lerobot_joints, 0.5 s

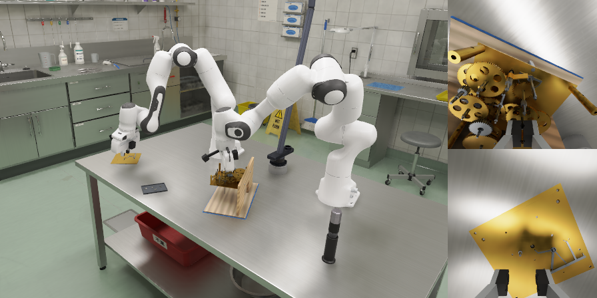R joints -33 28 -3 132 -22 13 58, 504 -670 47, 5 -17 -98, -95 -30 1, 30. L joints -18 30 65 131 -36 47 -145, 394 -17 141, -9 4 -100, -61 -79 3, 2. Camera 1508 967 858, -68 -62 -39, -68 73 3
{"right_j1.pos": -33.4, "right_j2.pos": 28.0, "right_j3.pos": -2.8, "right_j4.pos": 131.7, "right_j5.pos": -22.1, "right_j6.pos": 13.3, "right_j7.pos": 57.7, "right_grip.pos": 38, "left_j1.pos": -18.1, "left_j2.pos": 30.4, "left_j3.pos": 65.3, "left_j4.pos": 131.3, "left_j5.pos": -35.9, "left_j6.pos": 46.5, "left_j7.pos": -144.7, "left_grip.pos": 3}

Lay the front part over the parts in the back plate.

{"right_j1.pos": -33.4, "right_j2.pos": 28.0, "right_j3.pos": -2.8, "right_j4.pos": 131.7, "right_j5.pos": -22.1, "right_j6.pos": 13.3, "right_j7.pos": 57.7, "right_grip.pos": 38, "left_j1.pos": -18.0, "left_j2.pos": 30.4, "left_j3.pos": 65.1, "left_j4.pos": 131.3, "left_j5.pos": -36.0, "left_j6.pos": 46.4, "left_j7.pos": -144.6, "left_grip.pos": 21}
